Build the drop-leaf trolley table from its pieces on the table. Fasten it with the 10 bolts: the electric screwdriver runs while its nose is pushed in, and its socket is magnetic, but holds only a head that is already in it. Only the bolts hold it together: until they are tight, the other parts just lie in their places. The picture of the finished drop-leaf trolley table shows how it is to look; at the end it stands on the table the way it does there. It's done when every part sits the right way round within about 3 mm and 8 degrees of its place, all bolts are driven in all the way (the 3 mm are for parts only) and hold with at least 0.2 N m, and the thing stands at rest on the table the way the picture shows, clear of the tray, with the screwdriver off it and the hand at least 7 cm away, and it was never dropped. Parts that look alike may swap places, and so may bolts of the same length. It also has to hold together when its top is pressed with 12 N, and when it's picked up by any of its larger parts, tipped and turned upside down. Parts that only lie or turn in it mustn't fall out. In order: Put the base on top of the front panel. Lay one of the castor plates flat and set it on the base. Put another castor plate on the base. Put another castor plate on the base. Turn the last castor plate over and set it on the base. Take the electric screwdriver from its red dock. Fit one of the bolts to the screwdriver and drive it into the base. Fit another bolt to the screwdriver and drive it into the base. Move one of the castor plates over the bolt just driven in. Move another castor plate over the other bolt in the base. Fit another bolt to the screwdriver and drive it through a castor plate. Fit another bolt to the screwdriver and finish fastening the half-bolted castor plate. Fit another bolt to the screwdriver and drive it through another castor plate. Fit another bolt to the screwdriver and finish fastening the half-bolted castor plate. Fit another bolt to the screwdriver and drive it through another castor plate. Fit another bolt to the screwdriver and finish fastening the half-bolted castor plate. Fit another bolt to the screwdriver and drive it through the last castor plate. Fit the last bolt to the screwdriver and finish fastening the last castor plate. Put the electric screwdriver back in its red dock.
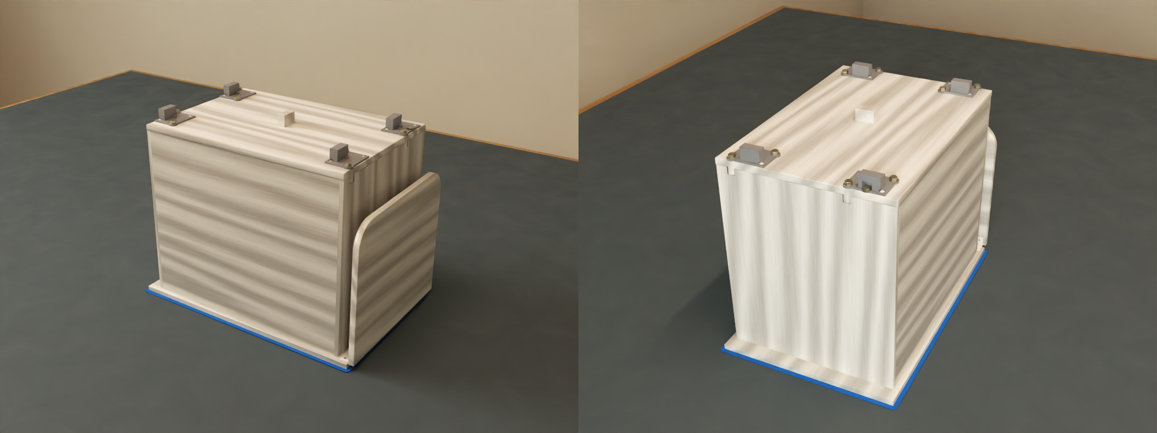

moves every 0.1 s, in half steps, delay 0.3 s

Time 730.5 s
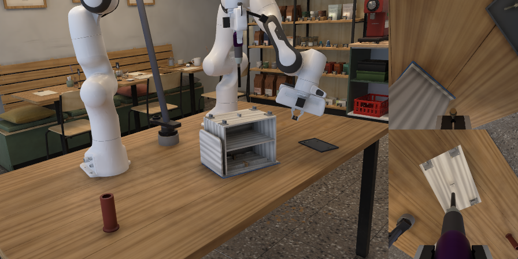C516 R536521596501600500505500400037e415475596 L595605627461590482591534475002e551480699

L447456468534440557500
L447456468537442559500
L447456468540446558500
L448456469542452559500
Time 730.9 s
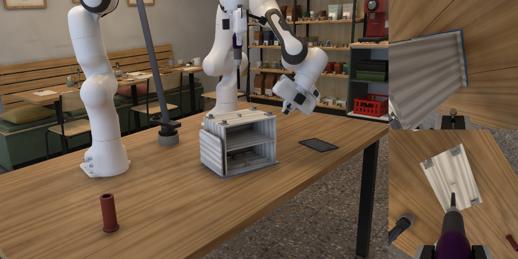C516 R536522596501600500506500400037e415475596 L583596620441576473571564528002e550479701

L447454471545456561500
L447454471548460563500
L446452470550464564500
L444454469552470565500
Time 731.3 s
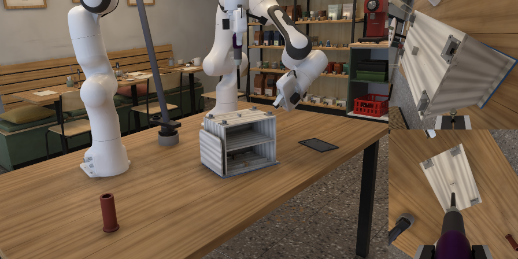C516 R536522596501600500506500400037e415475596 L572586614426557466522570568002e549479701

L437458465551474563500
L425466458545480557500
L413476455535488544500
L411490459521494527500
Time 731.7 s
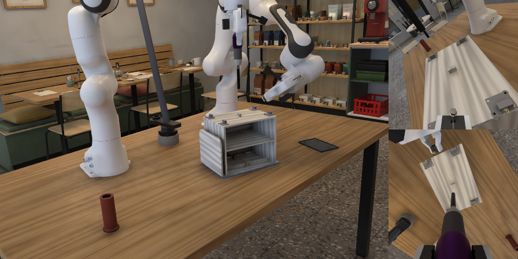C516 R536522596501600500506500400037e415475596 L560576608415534461474537589002e549480700

L424500464509496512500
L445506475
L470504484
L488502493500500500500
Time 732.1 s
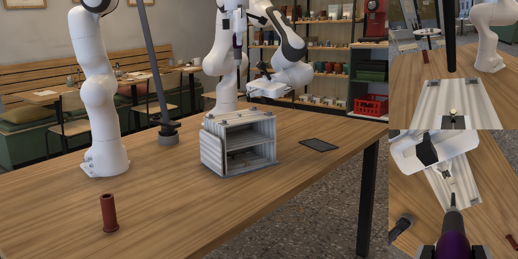C516 R536522596501600500506500400037e415475596 L543571599410517459459502591002e547480697

hold
hold
L500500500
hold
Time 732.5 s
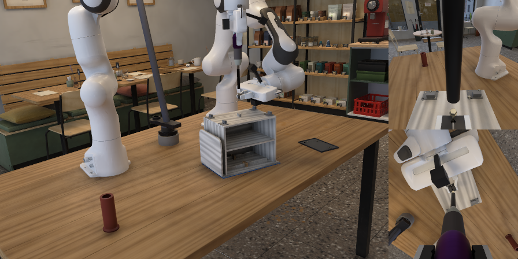C516 R536522596501600500506500400037e415475596 L535571596410516459458500591002e545480696

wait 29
R500500500
R500506500
R500512500
R500516500
R500516500
R500512500
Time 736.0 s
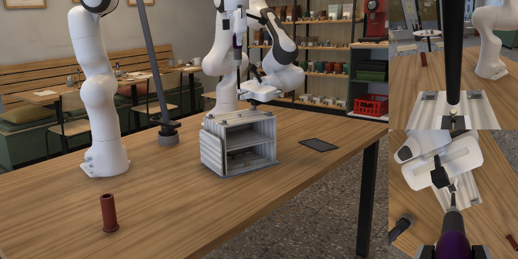C516 R536523596501600500506500400037e415475596 L535572596410516459458500591002e545480696

R500506500
hold
R502500501
R502500501
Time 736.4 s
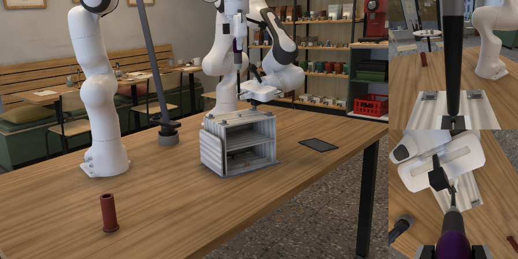C516 R536527596501600500506500400037e415475596 L535572596410516459458500591002e545480696

R502502501
hold
hold
hold
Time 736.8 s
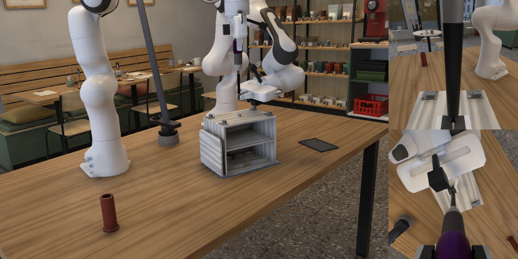C516 R536527596501600500506500400037e415475596 L535572596410516459458500591002e545480696

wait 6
L498500499500500500514
L498500499500500500508
hold
hold
L502500501
hold
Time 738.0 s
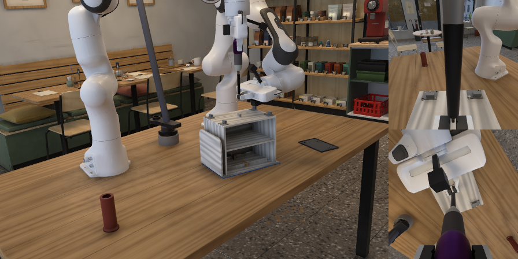C516 R536528596501600500506500400037e416475596 L535572596410516459458500591013e545480696

hold
L509500505
L523502511
R502496504 L548500521
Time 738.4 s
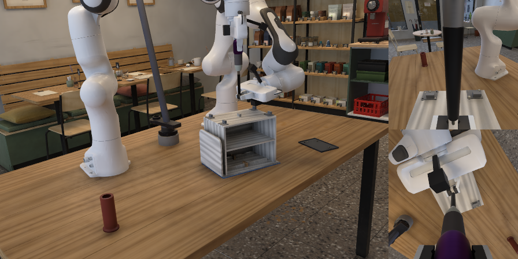C516 R536528596501600500506500400037e415475596 L535572596410516459458500591010e545480696

R508494507 L570500532
R520498521 L588500543
R532506535 L597502548
R549514555 L599502549e525508496
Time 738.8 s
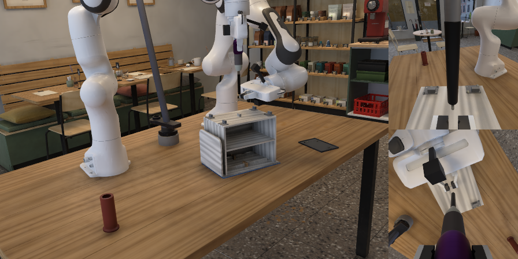C516 R536527596501600500506500400037e415475596 L540572598410516459458500591010e547480696

R563516563 L596502550
R565524566 L593498548
R559532565 L589496541
R543546549 L569498529
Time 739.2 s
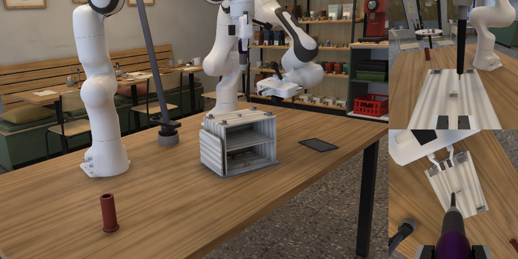C516 R543528603501600500506500400037e422476597 L560572607411516458458500591010e552481697

R527556530 L545500518
R512550512 L521500508
R502534501
R499516497
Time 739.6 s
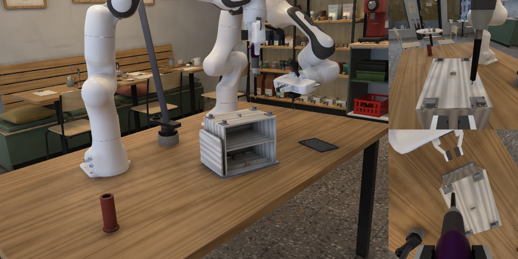C516 R555536616500600500506500400037e436481600 L578571616411516458458500591010e558483696

hold
L500500500
hold
hold
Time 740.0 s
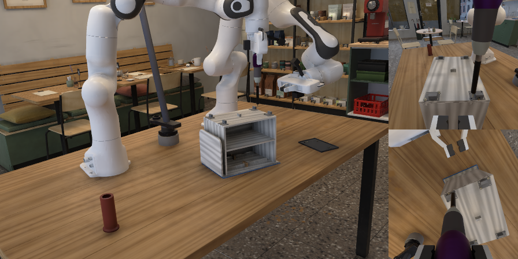C516 R557544618501600500506500400037e438481600 L581571617410516459458500591010e559484696

hold
hold
hold
hold
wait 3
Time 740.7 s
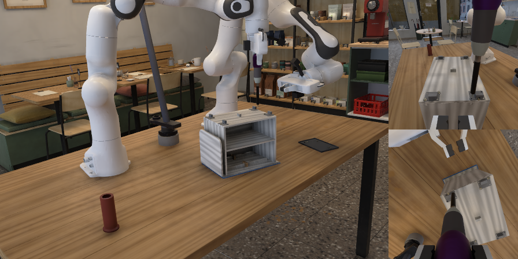C516 R557544617501600500506500400037e437481600 L581571617410516459458500591010e559484696

hold
hold
hold
hold
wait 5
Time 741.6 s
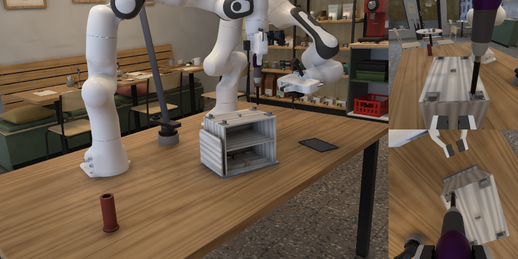C516 R557544617501600500506500400037e437481600 L581571617410516459458500591010e559484696

hold
hold
hold
hold
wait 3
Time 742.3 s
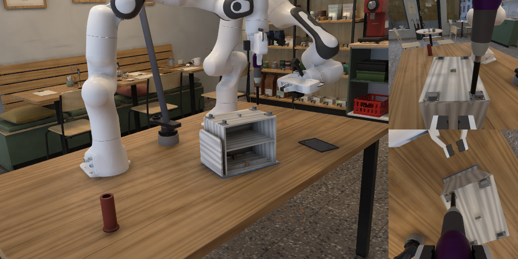C516 R557544617501600500506500400037e437481600 L581571617410516459458500591010e559484696

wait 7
R498504499
R498508499
hold
R500500500
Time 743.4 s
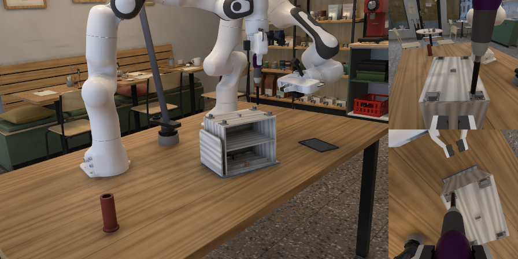C516 R557544617501600500506500400037e437481600 L581571617410516459458500591010e559484696

hold
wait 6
R498500499
R498502499
R501502498
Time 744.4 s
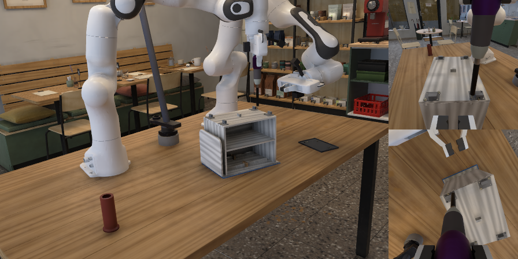C516 R557545617501600500506500400037e437481600 L581571617410516459458500591010e559484696

R501502498
R500504500
hold
R498502499
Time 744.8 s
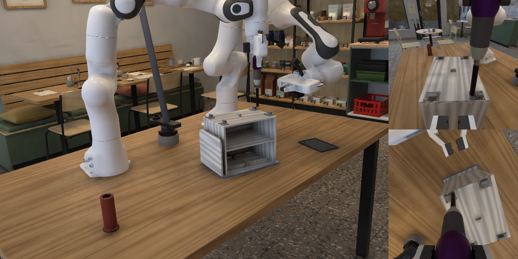C516 R557546617501600500506500400037e437481600 L581571617410516459458500591010e559484696

hold
hold
R500498500
hold
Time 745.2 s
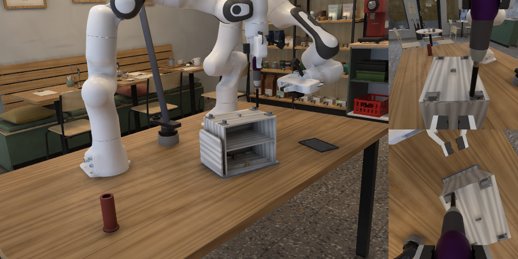C516 R556547617501600500506500400037e437481600 L581571617410516459458500591010e559484696

hold
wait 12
R500500500 L507498504
R500504500 L518494508
R500508500 L542490520498500496500
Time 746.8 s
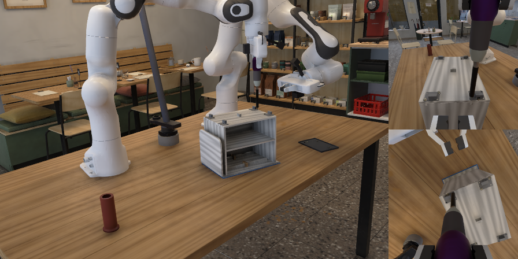C516 R556547617501600500506500400037e437481600 L581571617410516459458500591010e559484696

R499508502 L564486529492502493500
R499510502 L573494534482506480500
R500512500 L560514533466512464503
R500512500 L539530528453518449503
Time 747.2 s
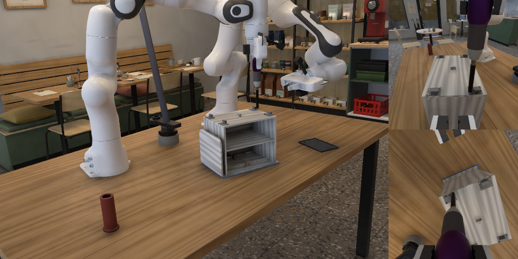C516 R556548617501600500506500400037e437481600 L587570620411517459458502591010e561484696

L525542521447524441503
R499510497 L515544518444530437496
L511546516446534438500
R498512499 L510546515451538438500
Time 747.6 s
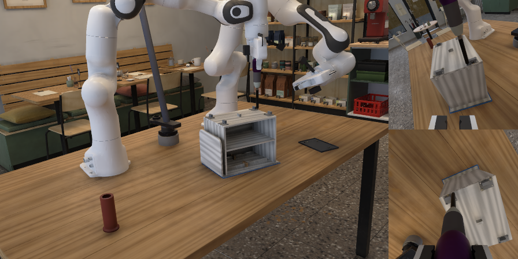C516 R556549617501600500506500400037e437481600 L598573626414531461473537589013e564485697

L508548514452542439500
R500510500 L507548516454546440500
L509546517457550442500
R500512500 L510544518460554442500
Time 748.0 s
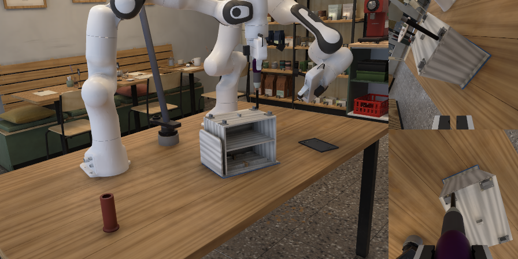C516 R556549617501600500506500400037e437481600 L601583630423553465520572566006e561483699

R498512499 L510544518464558444500
L510544518467560446500
L508546518470564448500
R500512500 L510544518474568450500
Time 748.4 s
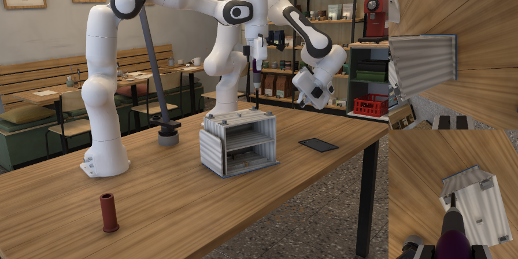C516 R556549617501600500506500400037e437481600 L603593634437572471568569524006e557481701

L512544514477570452500
L514544515483572455500
R498512499 L512546514487574455500
L511546516490576457500
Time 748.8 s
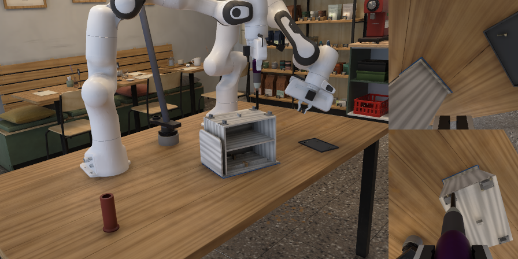C516 R556549617501600500506500400037e437481600 L606602638455587480588538471006e555480702

R499512497 L512546519494578459500
L513546517499578462500
R499514497 L513548513502580464500
L508560510506570471500
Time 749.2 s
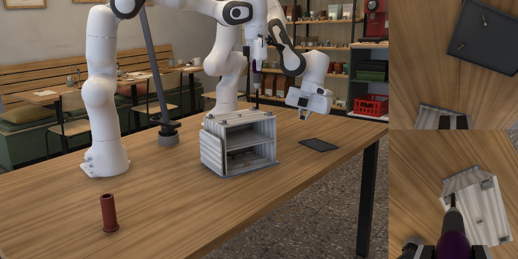C516 R556549617501600500506500400037e437481600 L609611641476596489564508424006e554481700

R500512500 L503576506506552478500e525532445
L499572506505530487500
R498512499 L499552506
L501526503499500497500
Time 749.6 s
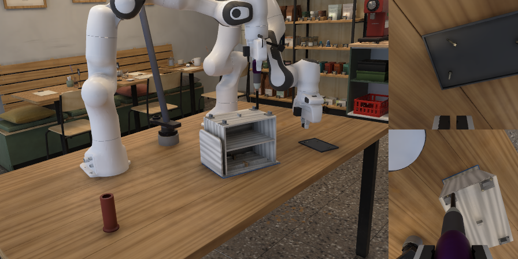C516 R556550617501600501506501400037e437481600 L611623644495600498516499401006e557484695

R500512500 L499512502
hold
hold
hold
